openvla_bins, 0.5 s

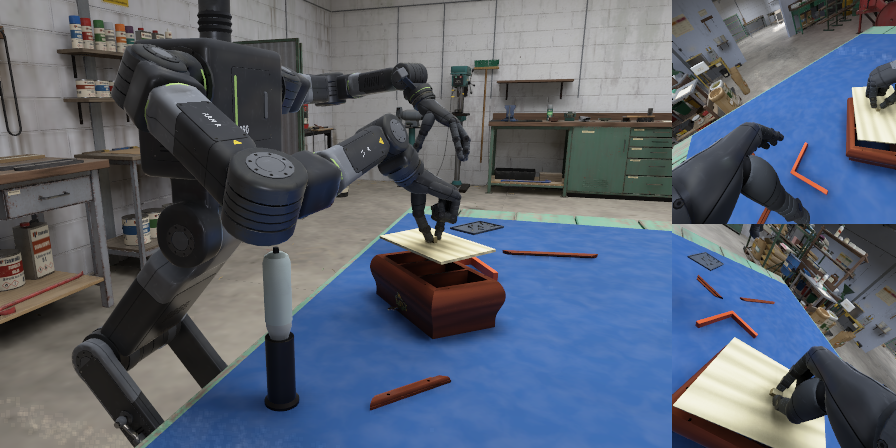R 188 19 955, 10 95 30, 93 -19 31, 0, tips 15 34 124, 16 53 126, 6 45 66, -10 42 58, -22 41 53. L 246 -170 1217, -12 99 1, -87 -11 49, 96, tips 15 12 123, 21 -106 124, 4 -106 125, -13 -107 122, -28 -104 102. Base. Camera 401, -1 -97 -24

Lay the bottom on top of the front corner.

129 142 134 130 136 130 0 128 128 128 128 128 128 128 128 128 128 128 128 128 128 128 127 128 129 128 128 128 255 128 128 128 128 128 128 128 128 128 128 128 128 128 128 128 128 128 128
